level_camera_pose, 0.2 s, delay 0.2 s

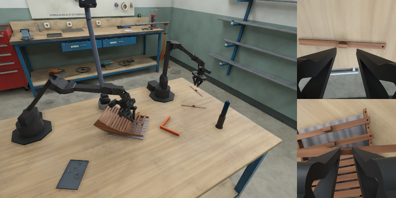R -72 658 783, 29 96 -4, -33 6 -94, 17. L 453 694 1319, 0 100 0, -37 0 93, 32. Camera 751, 2 54 84, 100 -4 0
R482664446529596496467506406017 L613673580500600500463500593032

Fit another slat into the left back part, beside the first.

R484668456530595495481501402012
